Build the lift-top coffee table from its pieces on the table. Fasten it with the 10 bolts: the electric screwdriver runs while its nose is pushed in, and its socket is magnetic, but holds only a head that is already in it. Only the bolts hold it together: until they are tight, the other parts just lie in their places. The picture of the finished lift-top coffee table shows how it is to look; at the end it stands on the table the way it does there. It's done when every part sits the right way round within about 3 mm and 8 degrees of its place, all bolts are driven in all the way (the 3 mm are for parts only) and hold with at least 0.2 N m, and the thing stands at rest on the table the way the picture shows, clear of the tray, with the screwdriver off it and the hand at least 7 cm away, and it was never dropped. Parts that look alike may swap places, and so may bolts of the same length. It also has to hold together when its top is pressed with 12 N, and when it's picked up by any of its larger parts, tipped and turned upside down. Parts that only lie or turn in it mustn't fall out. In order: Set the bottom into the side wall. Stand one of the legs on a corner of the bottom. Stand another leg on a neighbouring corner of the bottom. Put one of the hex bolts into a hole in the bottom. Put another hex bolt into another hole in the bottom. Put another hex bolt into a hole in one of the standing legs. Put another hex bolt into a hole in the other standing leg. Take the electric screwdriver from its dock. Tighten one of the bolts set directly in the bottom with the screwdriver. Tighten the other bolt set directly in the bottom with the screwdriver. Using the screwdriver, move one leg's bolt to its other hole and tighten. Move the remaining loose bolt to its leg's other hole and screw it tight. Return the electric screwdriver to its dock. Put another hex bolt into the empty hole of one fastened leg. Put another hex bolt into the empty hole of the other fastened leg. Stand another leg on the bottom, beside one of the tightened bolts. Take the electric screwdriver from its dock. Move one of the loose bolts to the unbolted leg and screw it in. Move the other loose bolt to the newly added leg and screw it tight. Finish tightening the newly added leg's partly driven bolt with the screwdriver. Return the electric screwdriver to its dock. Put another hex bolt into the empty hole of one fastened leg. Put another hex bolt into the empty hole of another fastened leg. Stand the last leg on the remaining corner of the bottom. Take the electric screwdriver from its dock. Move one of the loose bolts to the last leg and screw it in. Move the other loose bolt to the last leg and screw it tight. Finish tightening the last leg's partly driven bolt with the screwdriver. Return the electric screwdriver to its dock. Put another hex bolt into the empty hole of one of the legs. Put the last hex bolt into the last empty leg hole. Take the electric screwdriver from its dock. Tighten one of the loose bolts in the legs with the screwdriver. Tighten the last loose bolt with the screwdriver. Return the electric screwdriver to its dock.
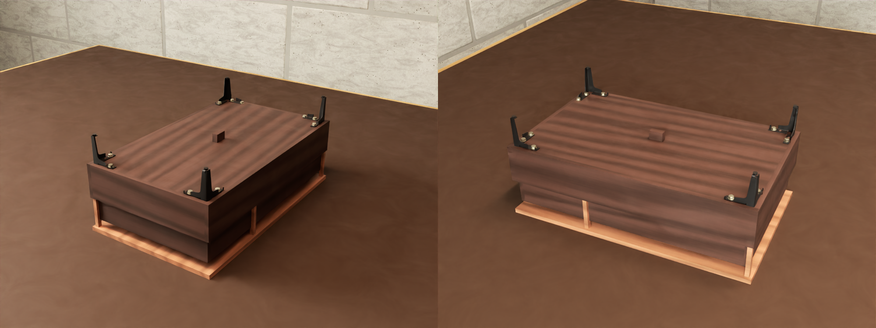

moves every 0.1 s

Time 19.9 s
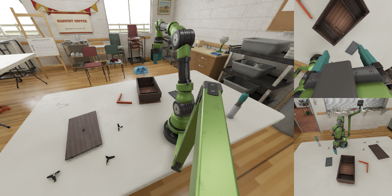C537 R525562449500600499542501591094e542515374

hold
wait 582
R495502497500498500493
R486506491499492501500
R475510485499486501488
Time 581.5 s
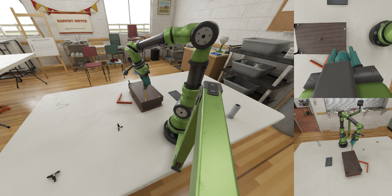C537 R504580396531593522558499419039e550509344

R500504500
hold
hold
hold
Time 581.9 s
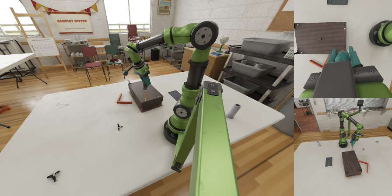C537 R504580396531593522558499419039e550509344

hold
hold
R500503500
hold
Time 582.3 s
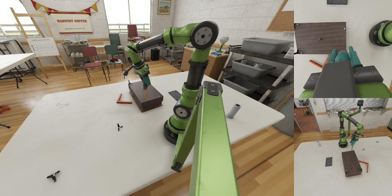C537 R504581396531593521558499419039e550509344

R500503500
hold
R501504501
hold
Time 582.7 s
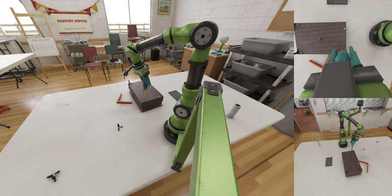C537 R504581396531593521558499419039e550509344

hold
hold
R500503500
hold
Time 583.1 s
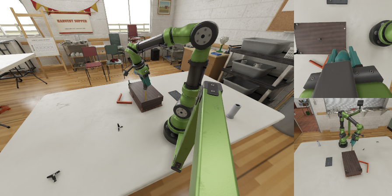C537 R504581396531593521558499419039e550509344

hold
hold
hold
R501504501
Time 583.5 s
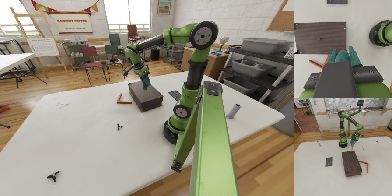C537 R504581396531593521558499419039e550509344

hold
hold
R500502500
hold
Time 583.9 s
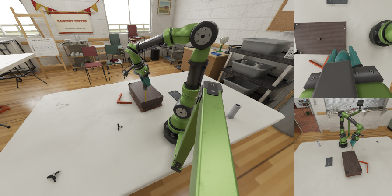C537 R504582396531593521558499419039e550509344

R500503500
hold
hold
R500504501
